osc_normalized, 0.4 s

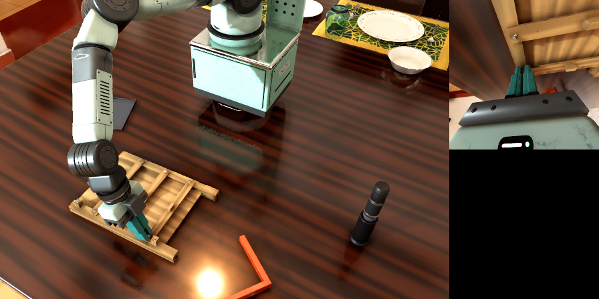R 579 46 42, -2 37 -93, -100 -5 0, 6. Camera 919 451 813, -61 -34 -71, -49 87 0

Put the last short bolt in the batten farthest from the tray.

[-0.002, 0.002, -0.011, 0.000, 0.000, 0.000, 1.00]
